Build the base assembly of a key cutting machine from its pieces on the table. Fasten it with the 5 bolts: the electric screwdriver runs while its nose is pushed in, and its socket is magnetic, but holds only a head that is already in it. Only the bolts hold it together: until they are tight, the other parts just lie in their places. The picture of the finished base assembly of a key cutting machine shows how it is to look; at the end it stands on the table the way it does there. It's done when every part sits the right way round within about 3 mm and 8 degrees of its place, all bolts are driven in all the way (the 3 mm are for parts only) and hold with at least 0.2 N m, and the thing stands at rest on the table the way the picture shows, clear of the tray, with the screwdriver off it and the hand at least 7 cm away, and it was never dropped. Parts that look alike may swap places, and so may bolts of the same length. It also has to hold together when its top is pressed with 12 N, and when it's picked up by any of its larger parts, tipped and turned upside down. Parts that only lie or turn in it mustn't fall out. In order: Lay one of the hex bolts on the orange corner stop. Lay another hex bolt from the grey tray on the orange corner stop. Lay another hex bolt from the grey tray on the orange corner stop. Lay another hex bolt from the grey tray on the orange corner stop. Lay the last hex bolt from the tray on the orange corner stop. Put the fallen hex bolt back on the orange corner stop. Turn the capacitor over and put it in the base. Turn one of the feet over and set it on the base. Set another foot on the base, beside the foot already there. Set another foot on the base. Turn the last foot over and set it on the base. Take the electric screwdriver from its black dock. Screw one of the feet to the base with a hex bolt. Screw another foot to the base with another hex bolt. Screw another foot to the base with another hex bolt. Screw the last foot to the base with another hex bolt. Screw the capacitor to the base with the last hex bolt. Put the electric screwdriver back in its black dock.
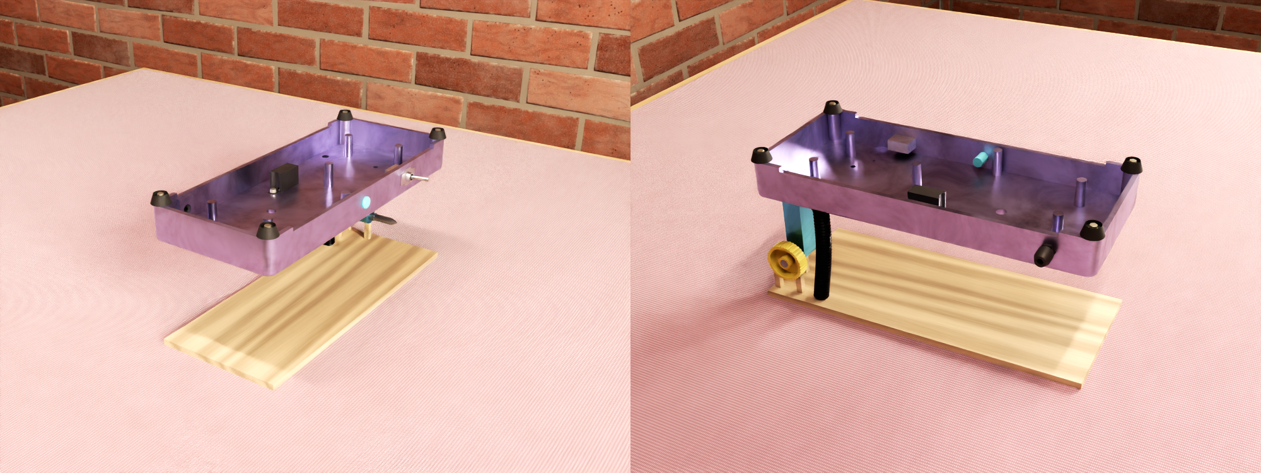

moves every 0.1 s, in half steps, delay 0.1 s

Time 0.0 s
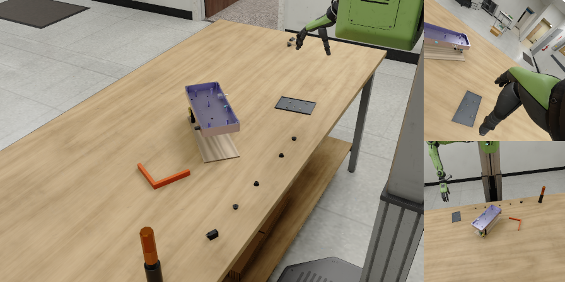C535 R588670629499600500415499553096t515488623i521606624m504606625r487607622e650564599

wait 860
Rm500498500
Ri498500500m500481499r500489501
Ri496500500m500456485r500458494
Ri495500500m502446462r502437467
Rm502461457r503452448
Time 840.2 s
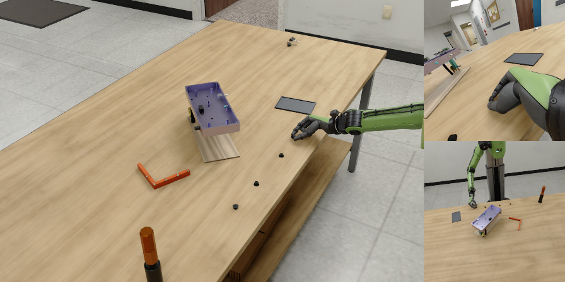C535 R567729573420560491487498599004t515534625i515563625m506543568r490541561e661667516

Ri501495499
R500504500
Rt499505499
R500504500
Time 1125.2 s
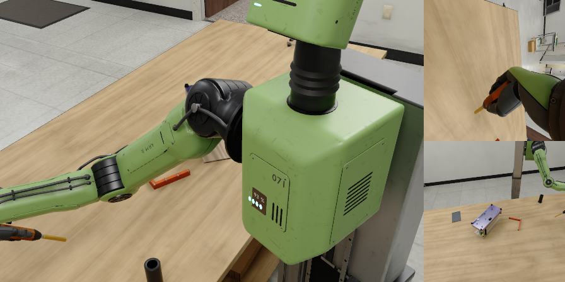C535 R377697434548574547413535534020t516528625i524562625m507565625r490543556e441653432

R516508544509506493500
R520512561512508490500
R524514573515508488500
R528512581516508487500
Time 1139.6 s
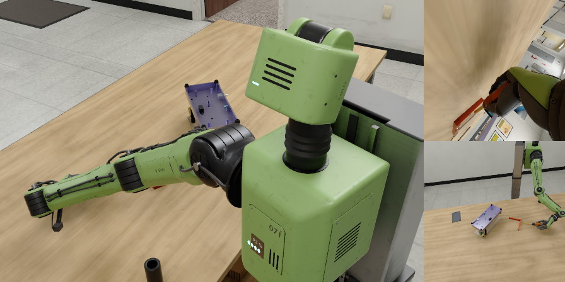C535 R406718503581524553442537572020t516528624i525562625m507565625r490543556e447669457

hold
hold
hold
hold
hold
hold
hold
hold
Rt501529489
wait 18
Rt500529489
hold
hold
hold
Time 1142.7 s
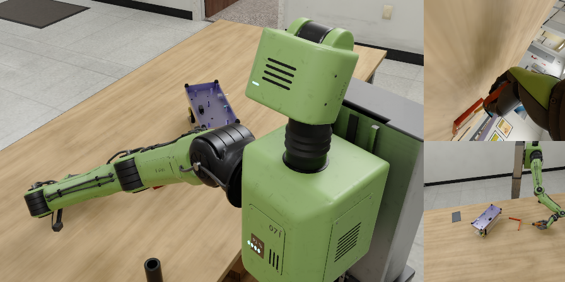C535 R406718503581524553442537572020t516529624i525563625m507565625r490543556e447669457

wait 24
Ri497487496
hold
hold
Rt501529488
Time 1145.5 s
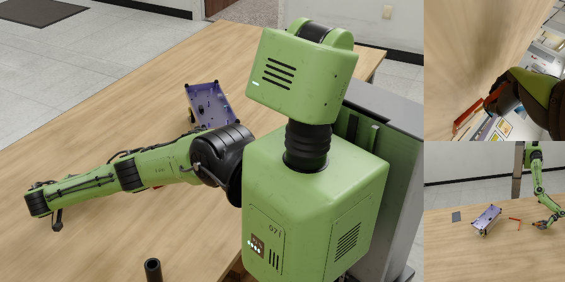C535 R406718503581524553442537572020t516529624i524563625m507565625r490543556e447669457

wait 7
Rt500529489
hold
hold
R504502500499500497500
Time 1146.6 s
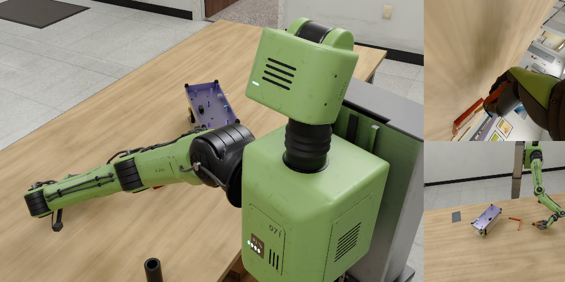C535 R406718503581524553442537572020t516529624i524563625m507565625r490543556e447669457

R509510499496502494500
R511512498496504494500
R513512500498504495500
R512508502501502498500
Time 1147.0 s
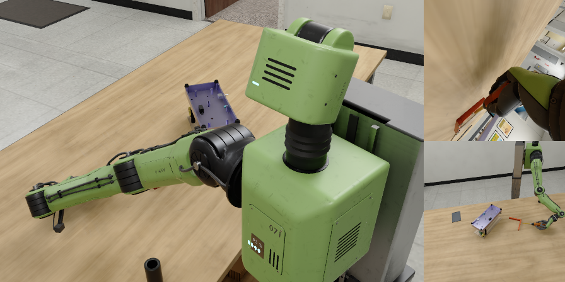C535 R408720502583522552444541572020t516528624i524563625m507565625r490543556e447669455

R511502504
R507500505504500501500
hold
hold
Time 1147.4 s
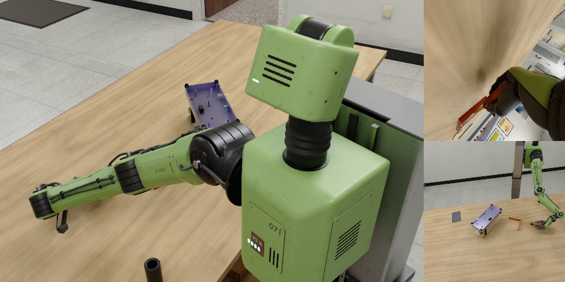C535 R410721503583521551445540573020t515528624i524563625m507565625r490543556e448670456

hold
R501496498
hold
hold
